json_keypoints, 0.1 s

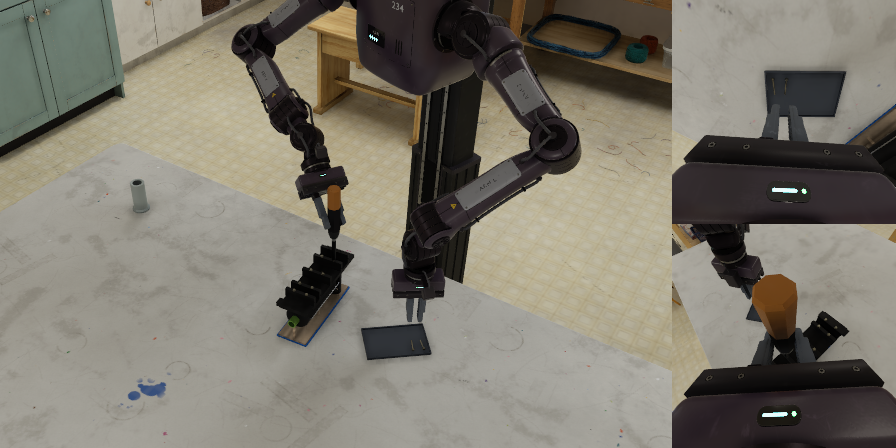R 392 134 229, 20 75 -63, 97 -26 0, 28. L 346 370 85, 0 0 -100, 81 -59 0, 12. Base. Camera 1302 1258 1332, -50 -62 -61, -78 62 1
{"right": {"points": [368.1, 43.9, 305.0, 369.0, 139.8, 229.0, 415.1, 127.4, 228.9]}, "left": {"points": [346.0, 369.9, 205.0, 359.1, 360.6, 85.0, 333.3, 379.5, 85.0]}, "base": [0.0, 0.0, 0.000]}

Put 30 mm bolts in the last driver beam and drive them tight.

{"right": {"points": [367.7, 43.6, 300.9, 381.5, 134.7, 223.4, 401.2, 129.4, 223.4]}, "left": {"points": [346.2, 369.7, 205.0, 359.3, 360.4, 85.0, 333.5, 379.3, 85.0]}, "base": [0.0, 0.1, 0.000]}
